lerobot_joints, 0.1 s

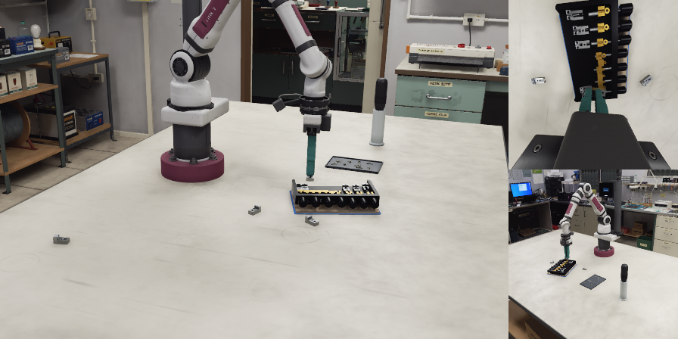R joints 11 29 117 -12 39 -30, 344 -72 77, 0 -2 -100, 18 -98 2, 6. Camera 661 -1350 532, -32 89 -33, 94 34 1
{"j1.pos": 11.3, "j2.pos": 29.2, "j3.pos": 117.4, "j4.pos": -11.5, "j5.pos": 38.9, "j6.pos": -30.1, "grip.pos": 8}

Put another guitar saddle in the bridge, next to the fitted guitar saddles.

{"j1.pos": 8.0, "j2.pos": 30.0, "j3.pos": 119.3, "j4.pos": -9.0, "j5.pos": 36.0, "j6.pos": -35.9, "grip.pos": 1}
